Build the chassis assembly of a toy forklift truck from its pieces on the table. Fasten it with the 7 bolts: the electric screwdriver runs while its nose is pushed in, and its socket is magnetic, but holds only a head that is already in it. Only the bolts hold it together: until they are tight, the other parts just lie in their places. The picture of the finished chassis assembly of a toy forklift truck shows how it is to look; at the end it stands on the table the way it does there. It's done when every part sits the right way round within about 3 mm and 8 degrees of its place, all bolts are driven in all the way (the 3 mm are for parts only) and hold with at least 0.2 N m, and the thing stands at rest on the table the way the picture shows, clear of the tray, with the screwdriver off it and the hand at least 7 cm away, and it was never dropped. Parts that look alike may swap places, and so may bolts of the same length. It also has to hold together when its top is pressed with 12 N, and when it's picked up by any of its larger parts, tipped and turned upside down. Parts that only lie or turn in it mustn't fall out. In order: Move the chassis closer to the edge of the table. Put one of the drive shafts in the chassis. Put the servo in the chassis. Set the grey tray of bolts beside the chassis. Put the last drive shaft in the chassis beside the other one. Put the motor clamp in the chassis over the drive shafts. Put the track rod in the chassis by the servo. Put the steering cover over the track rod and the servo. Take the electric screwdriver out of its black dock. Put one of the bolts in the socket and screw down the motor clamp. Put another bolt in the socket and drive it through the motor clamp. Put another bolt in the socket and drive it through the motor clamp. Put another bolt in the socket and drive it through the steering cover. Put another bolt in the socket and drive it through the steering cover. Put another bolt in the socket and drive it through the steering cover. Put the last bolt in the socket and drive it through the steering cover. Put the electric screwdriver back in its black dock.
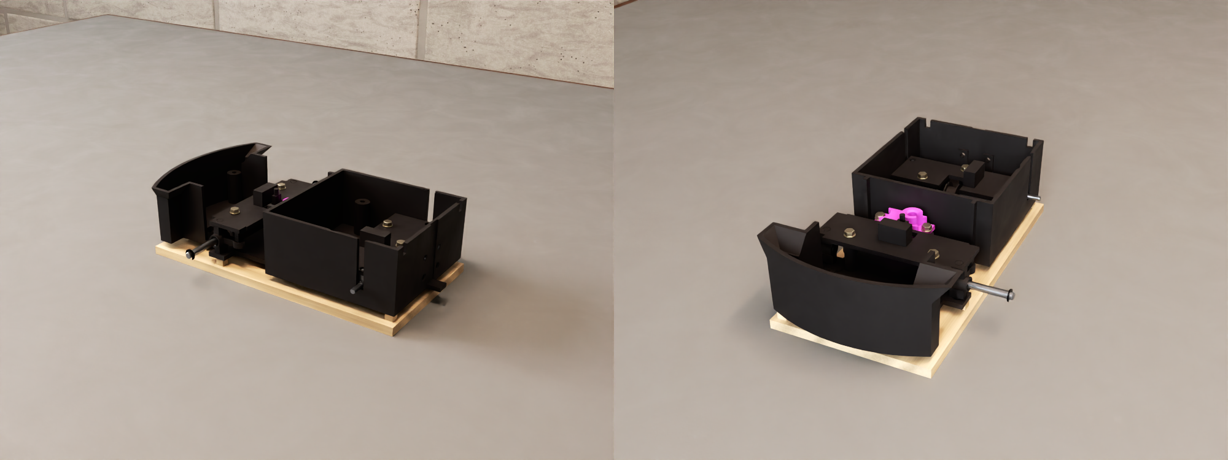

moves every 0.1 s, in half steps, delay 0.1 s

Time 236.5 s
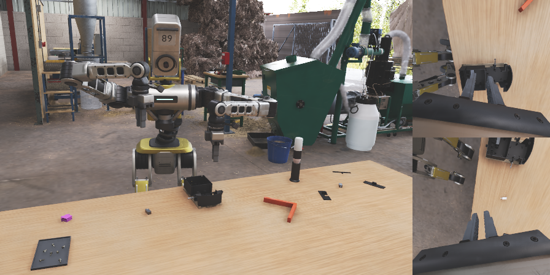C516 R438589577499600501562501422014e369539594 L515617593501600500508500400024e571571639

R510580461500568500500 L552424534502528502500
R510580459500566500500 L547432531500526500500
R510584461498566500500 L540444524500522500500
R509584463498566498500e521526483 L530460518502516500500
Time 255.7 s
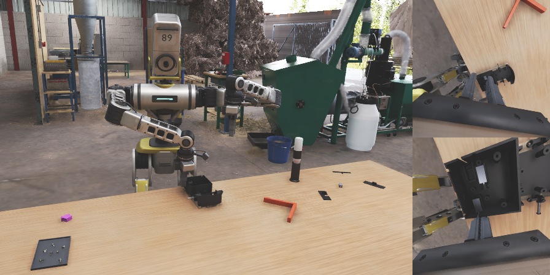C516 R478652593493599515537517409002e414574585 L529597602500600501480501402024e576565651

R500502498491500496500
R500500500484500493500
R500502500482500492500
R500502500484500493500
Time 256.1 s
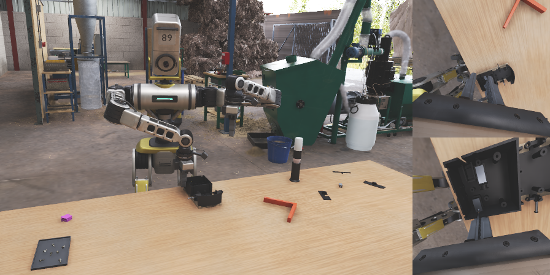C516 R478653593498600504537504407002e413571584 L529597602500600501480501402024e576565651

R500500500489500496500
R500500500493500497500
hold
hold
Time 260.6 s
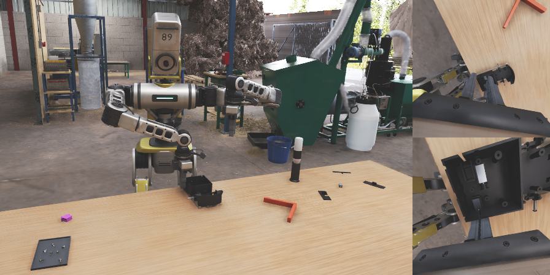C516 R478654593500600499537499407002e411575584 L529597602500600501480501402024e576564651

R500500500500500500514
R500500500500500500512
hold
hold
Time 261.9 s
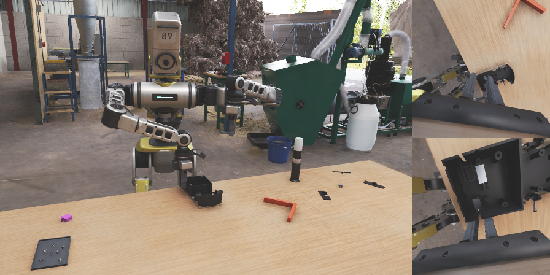C516 R478654593500600499537499407014e410576584 L529597602500600501480501402024e577564652

hold
hold
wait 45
R500498500 L500500498500498500512
R500482500 L496502493501488504500
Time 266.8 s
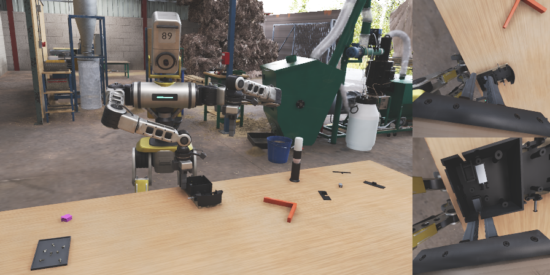C516 R478654593500600499537499407014e410576584 L529597602500600501480501402036e577564651

R500462498 L493506485502474510500
R495450495500506500500 L489510476503458516500
R486448493500516500500 L485514470506446519500
R472462484502532500500 L483516467510440520500
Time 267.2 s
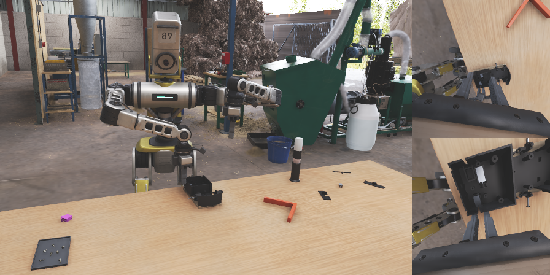C516 R477644592500600499532499405014e408571583 L526599597489599502510503401036e576565650

R459480472500548500524 L480514465513438522500
R452494465500560500500 L480514463515438523500
R449498464500566500500 L482514465517438523500
R447500462500568500500 L484516465521438522500
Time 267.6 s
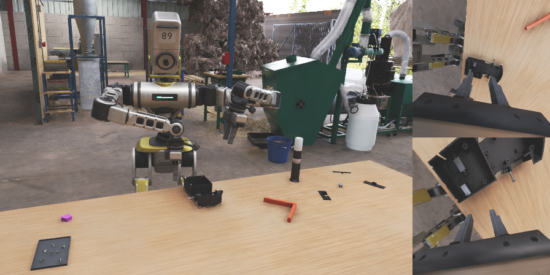C516 R468642586500600499496499400038e397569582 L523602590473596504547517414036e575567647

R444500459500568500500 L484514465525440521500
R440500458500568500500 L482516465527442521500
R440498460500568500500 L482516465529442520500
R441498462500568500500e448492507 L483514467531444520500
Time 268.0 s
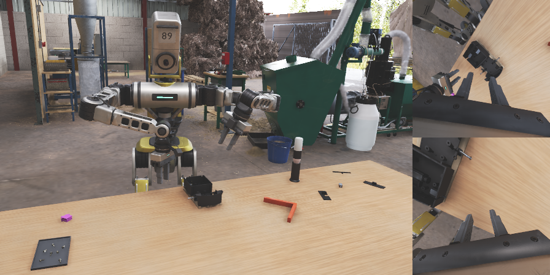C516 R454641576500600499441499419038e384569583 L518605582453588506577544454036e573570643

R441500462500568500500 L485512466533444520500e492510483
R440502460502568500500 L487512466537446521500
R440502458502568502500 L488510464539448520500
R442500457500568502500 L484512465543450519500
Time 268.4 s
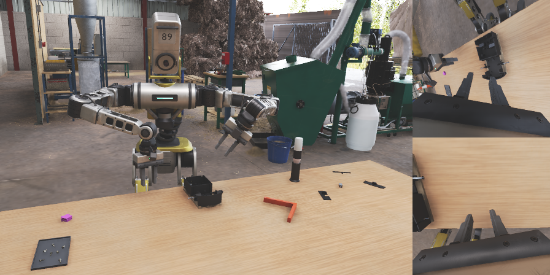C516 R441642567500600500409500459038e374568585 L515608574438578507578562502036e571573638

R442498459500568500500 L484512465543452519500
R440500460500568500500 L482512465545454519500
R442502459500568500500 L483512467549456518500
R445500461500568502500 L485512466551460518500
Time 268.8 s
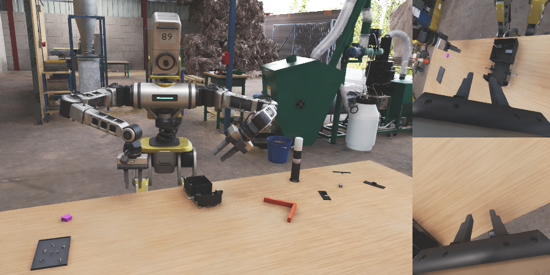C516 R430641559500600500400500504038e365569588 L512610567426567508562564545036e567576632

R445498463500568502500e476494511 L485512466551462520500
R443500461500568500500 L485510468549464518500
R442502459498570500500 L488510472546470515500
R442502459500570500500 L491508477537478510500
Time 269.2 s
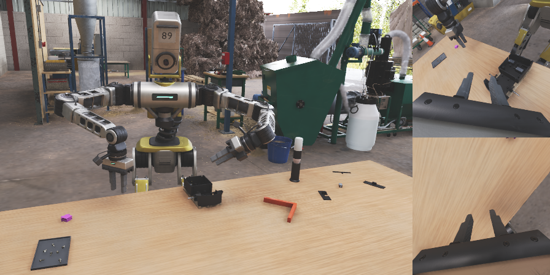C516 R417642550500600501416499554038e360569591 L509613560415552508537546581036e562579626

R444498459500568500500 L494506483524486509500
R442498459500568500500 L498504490513492505500
R442500459500568500500
R442502459500568500500
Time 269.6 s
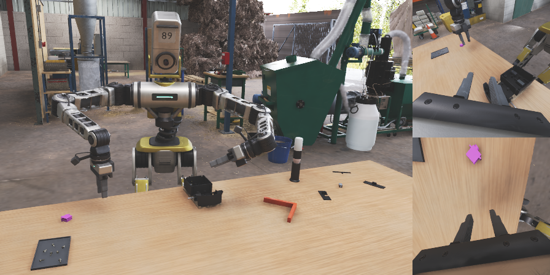C516 R405641541500600501455499589038e357569593 L508614557412546509526533591036e560581624

R443502461500568502500
R445504461500566502500
R445508461498564500500
R449514464498562500500
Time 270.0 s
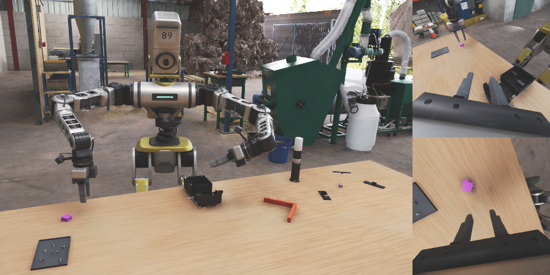C516 R392642532500600501505499600038e357571593 L508614557412546509526533591036e560580624

R454522467500556500500
R470530476500538500500
R483532487498520500500
R493520497
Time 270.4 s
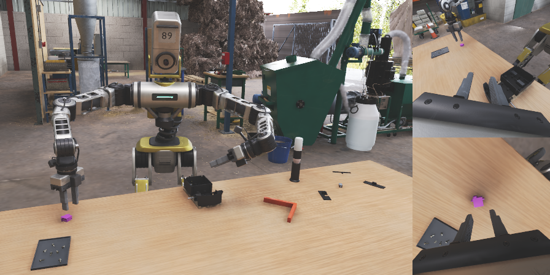C516 R384648526501600501540499592038e360574592 L508614557412546508526534590036e560580624

R498506498
R500502500500500502500
hold
R500500500
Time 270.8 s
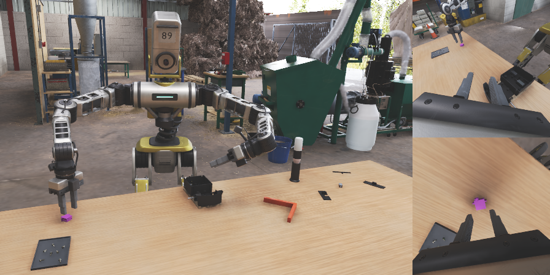C516 R383649526500600501541499591038e360575591 L508614557412546509526534590036e560580624

hold
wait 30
R498506500
R495518503500500498500
R491530506
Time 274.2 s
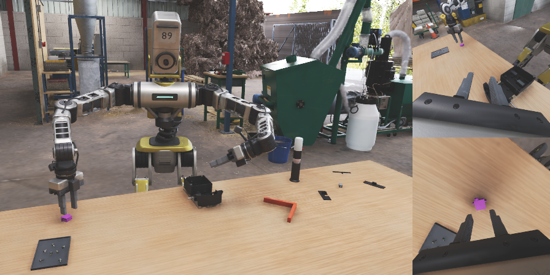C516 R383650526500600501541500591038e360576592 L508614557412546509526534590036e560580624

R489534506498502498500
R493532504
R497526503
R500518500
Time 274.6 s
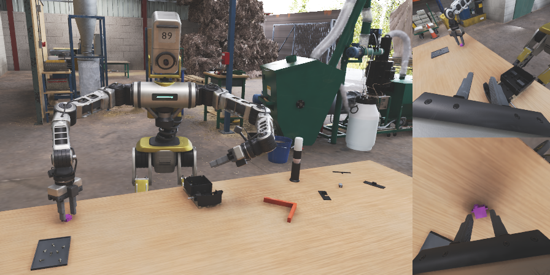C516 R381657527501600499542500591038e359579592 L508614557412546509526534590036e560580624

hold
R500502500500500500462
hold
hold
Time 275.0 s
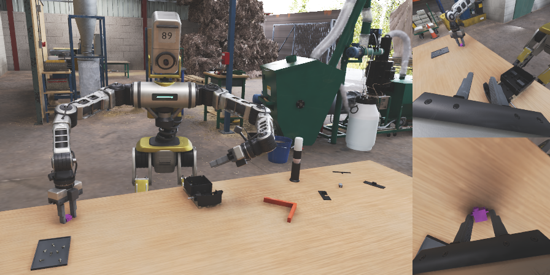C516 R381659527501600499542500591025e360579592 L508614557412546509526534590036e560580624

hold
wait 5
Re499514504
hold
hold
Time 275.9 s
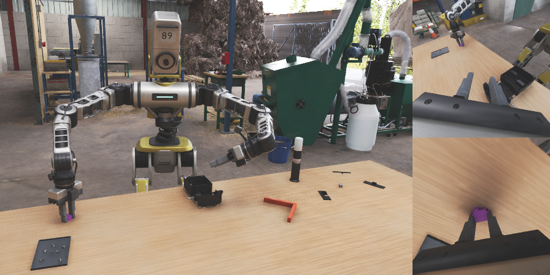C516 R381659527501600500542500591025e360581593 L508614557412546509526534590036e560580624

L500500500
hold
hold
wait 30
R500486500 L490502502499498494500
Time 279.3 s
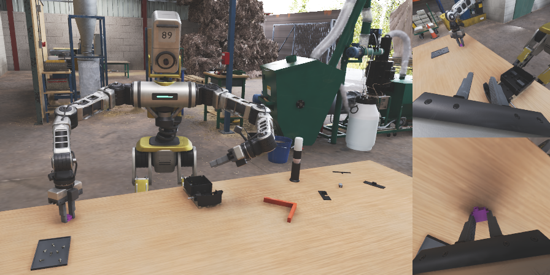C516 R381659527501600500542500591025e360581593 L508614557412546509526534590036e560580624

R502466500 L475504505495496487500
R506448501500494498500 L455508510493494479500
R515436503497484497500 L439514513492490473500
R529436510495470495500 L433520512493490475500
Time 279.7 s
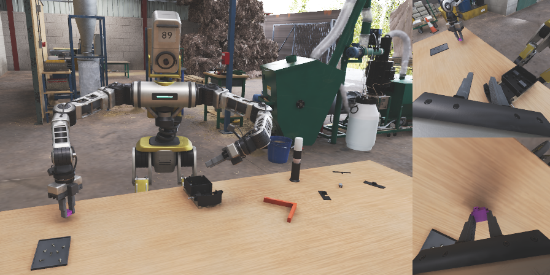C516 R382651527502600499539500592025e356576594 L501615558418557504527533590036e563577626

R544446515492454493500 L437524511494492481500
R555464519490444492500 L450526507496496489500
R562478523488438490500 L468524503
R565488525486436491500 L482518502
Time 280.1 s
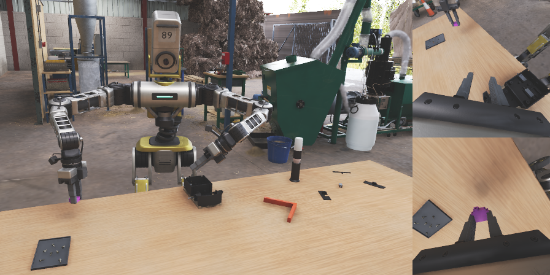C516 R392640531508599494504506600025e352573596 L488620560425567497527534590036e562577625

R566492521482434494500
R565496519480434494500
R565496519478436494500
R565496519477436497500
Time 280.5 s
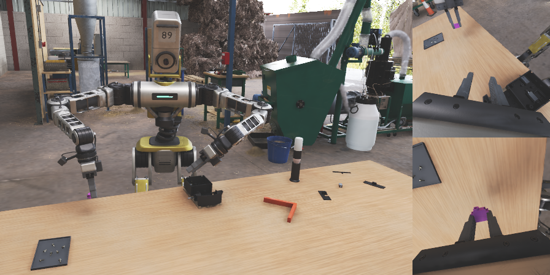C516 R407639536518597487456520587025e350574598 L487622560425567498527534590036e561577625

R564494521477436499500
R564494523475436499500e502498498
R566496523473436500500
R566496523471438500500
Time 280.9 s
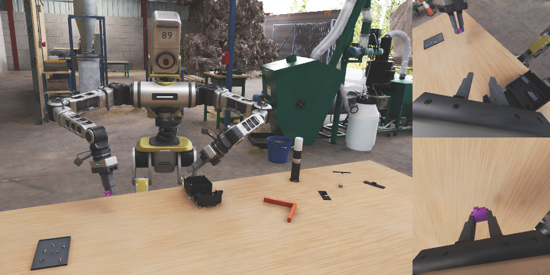C516 R421638540527594480421534551025e351575597 L487622560425567498527534590036e562578625

R564494523469440500500
R564494523468440503500
R566494521466440505500
R567494518464442506500
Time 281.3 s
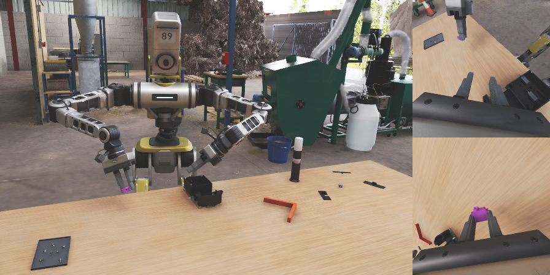C516 R435636545537589473408539501025e354576595 L487622560425567498527534590036e562578625

R566494521464444506500e522498487
R566492523463444508500
R564492523461444508500
R564494523459446509500 L500502500
